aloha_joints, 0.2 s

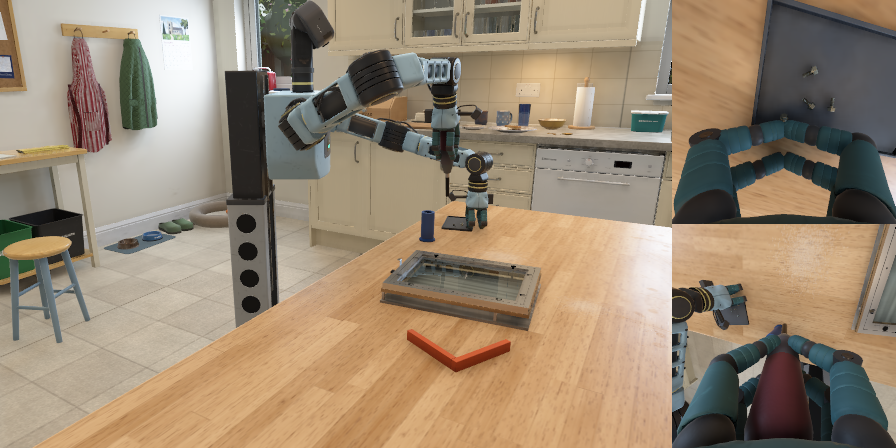R joints 126 49 -109 112 -64 75 -9, 445 -125 276, 12 24 -96, -36 -90 -26, 7, tips 19 -11 129, 19 12 128, -19 10 128, -19 -11 129. L joints 71 10 -84 47 74 -79 -58, 588 94 -6, 1 0 -100, 9 100 0, 0, tips 19 5 108, 19 -5 108, -19 -6 109, -19 6 109. Torso joints 635. Base. Camera 198 -1501 485, -4 96 -28, 100 3 -1
[1.246, 0.169, -1.464, 0.820, 1.297, -1.383, -1.004, 0.00, 0.019, 0.005, 0.108, 0.019, -0.005, 0.108, -0.019, -0.006, 0.109, -0.019, 0.006, 0.109, 2.207, 0.847, -1.898, 1.947, -1.114, 1.310, -0.156, 0.06, 0.019, -0.011, 0.129, 0.019, 0.012, 0.128, -0.019, 0.010, 0.128, -0.019, -0.011, 0.129, 0.635, 0.000, 0.000, 0.000]

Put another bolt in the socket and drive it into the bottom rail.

[1.247, 0.176, -1.463, 0.833, 1.296, -1.384, -0.997, 0.00, 0.019, 0.003, 0.106, 0.019, -0.001, 0.106, -0.019, 0.000, 0.105, -0.019, 0.000, 0.105, 2.208, 0.847, -1.897, 1.947, -1.112, 1.311, -0.156, 0.00, 0.017, 0.000, 0.124, 0.023, -0.007, 0.118, -0.015, -0.004, 0.121, -0.015, 0.008, 0.119, 0.635, 0.000, 0.000, 0.000]
